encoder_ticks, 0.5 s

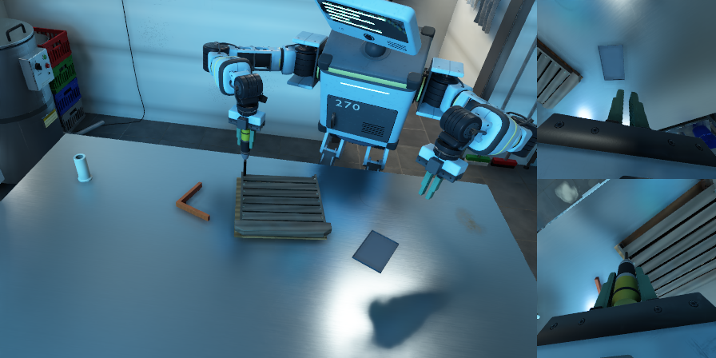R joints 122 64 -86 115 94 -96 51, 454 -319 187, -1 0 -100, 0 100 0, 32. L joints 122 45 -73 93 90 -101 18, 562 259 267, 12 -7 -99, 50 87 0, 11. Torso joints 380. Base. Camera 1493 109 937, -74 -24 -63, -36 93 7
3436,2775,1071,3356,3120,955,2630,32,3433,2565,1218,3105,3076,894,2248,11,380,0,0,2048

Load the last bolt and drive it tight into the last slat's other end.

3434,2781,1072,3363,3117,960,2632,15,3433,2564,1218,3105,3076,894,2248,11,380,0,0,2048
